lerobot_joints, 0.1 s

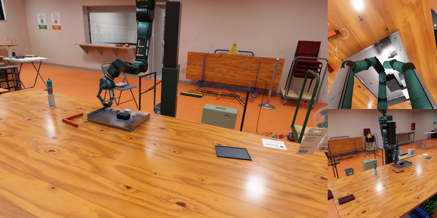R joints -74 4 100 -34 -81 -123, 235 329 85, 0 0 -100, -96 -27 -1, 24, tips 0 -26 152, 9 5 148, -22 13 152. Torso joints 753. Base. Camera -261 1491 494, 11 -94 -34, -99 -14 5
{"j1.pos": -74.4, "j2.pos": 3.9, "j3.pos": 99.5, "j4.pos": -33.9, "j5.pos": -81.2, "j6.pos": -122.7, "grip.pos": 17, "thumb_x.pos": 0.0, "thumb_y.pos": -25.7, "thumb_z.pos": 151.8, "index_x.pos": 8.9, "index_y.pos": 5.1, "index_z.pos": 148.0, "middle_x.pos": -22.2, "middle_y.pos": 12.8, "middle_z.pos": 151.6, "t1.pos": 753.0, "forward.pos": 0.0, "left.pos": 0.0, "turn_left.pos": 0.0}

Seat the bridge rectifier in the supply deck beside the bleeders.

{"j1.pos": -72.9, "j2.pos": -3.7, "j3.pos": 108.2, "j4.pos": -33.3, "j5.pos": -81.7, "j6.pos": -124.5, "grip.pos": 6, "thumb_x.pos": 0.0, "thumb_y.pos": -17.5, "thumb_z.pos": 148.7, "index_x.pos": 8.5, "index_y.pos": 5.5, "index_z.pos": 148.0, "middle_x.pos": -11.5, "middle_y.pos": 7.0, "middle_z.pos": 147.3, "t1.pos": 753.0, "forward.pos": 0.0, "left.pos": 0.0, "turn_left.pos": 0.0}
